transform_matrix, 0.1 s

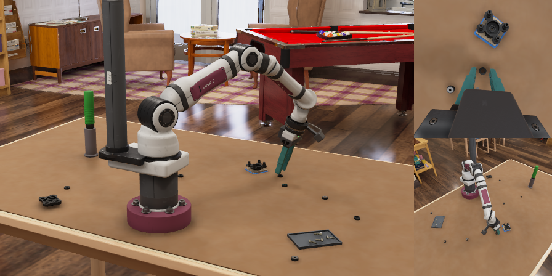R 474 -160 30, 5 29 -96, 100 -8 2, 27. Camera -1351 -843 701, 85 44 -28, 46 -89 1
matrix: 0.071 0.996 0.047 0.474 0.954 -0.081 0.288 -0.160 0.291 0.024 -0.957 0.030; gripper: 0.027

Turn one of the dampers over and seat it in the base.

matrix: 0.042 0.999 0.016 0.475 0.987 -0.044 0.157 -0.159 0.157 0.009 -0.988 0.030
